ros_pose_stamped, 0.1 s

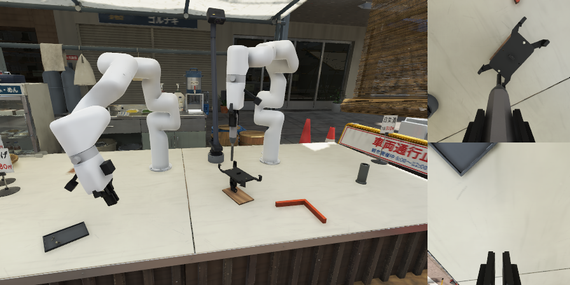R 540 -460 111, -1 34 -94, -99 12 6, 8. L 366 -1 326, 0 0 -100, 87 -50 0, 30. Camera 1206 -245 491, -94 18 -29, 18 98 2
right_pose: {position: {x: 0.5400, y: -0.4604, z: 0.1110}, orientation: {x: -0.648, y: 0.741, z: 0.136, w: 0.109}}
right_gripper: {position: 0.0080}
left_pose: {position: {x: 0.3659, y: -0.0013, z: 0.3261}, orientation: {x: 0.866, y: 0.499, z: -0.002, w: 0.000}}
left_gripper: {position: 0.0300}

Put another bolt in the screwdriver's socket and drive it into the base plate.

right_pose: {position: {x: 0.5526, y: -0.4926, z: 0.1063}, orientation: {x: -0.537, y: 0.832, z: 0.121, w: 0.068}}
right_gripper: {position: 0.0090}
left_pose: {position: {x: 0.3659, y: -0.0014, z: 0.3270}, orientation: {x: 0.866, y: 0.499, z: -0.002, w: 0.001}}
left_gripper: {position: 0.0000}
